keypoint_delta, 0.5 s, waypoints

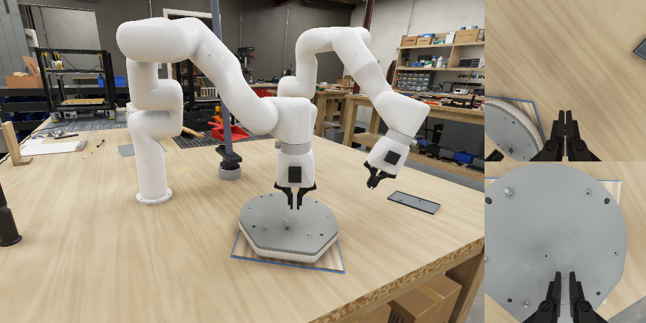R 155 351 657, 9 100 5, 98 -7 -20, 11. L 452 358 810, -34 94 -2, 90 32 -29, 2. Camera 456, 1 34 94, 100 -2 0

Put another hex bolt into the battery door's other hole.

R508496506514499515505499494 L457489491495496482508503490
